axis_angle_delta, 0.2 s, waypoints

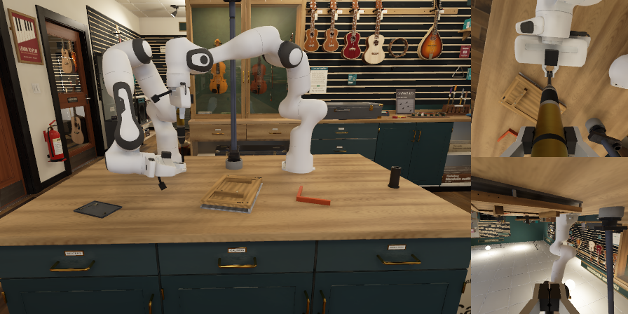R 404 -229 139, -34 93 -17, -94 -34 0, 2. L 400 -218 347, 0 -1 -100, -92 -40 0, 31. Camera 1476 -18 463, -97 2 -26, 2 100 -1

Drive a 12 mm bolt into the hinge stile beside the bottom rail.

right position: 0.0 0.0 0.1; rotation: 0.95 0.13 0.29 0.1; gripper: 0.0
left position: 0.0 0.0 -0.1; rotation: -0.54 -0.78 -0.33 0.1; gripper: 0.0
